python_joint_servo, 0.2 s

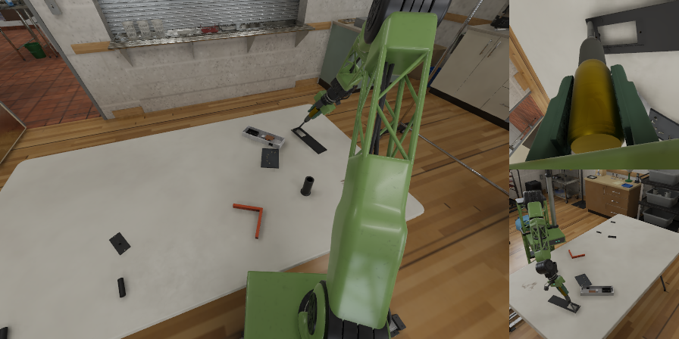R joints 12 44 94 48 36 7, 983 -88 149, 35 37 -86, -75 -44 -49, 34. Torso joints 587. Base. Head 2 48. Camera 19 197 747, 67 2 -74, 3 -100 0
arm.servo_j([0.206, 0.773, 1.635, 0.832, 0.620, 0.120])
arm.gripper.move(0.034)
torso.move(0.587)
base.move(0.000, 0.000, 0.000)
head.move(0.034, 0.836)

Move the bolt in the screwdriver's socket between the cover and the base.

arm.servo_j([0.206, 0.773, 1.635, 0.836, 0.620, 0.116])
arm.gripper.move(0.000)
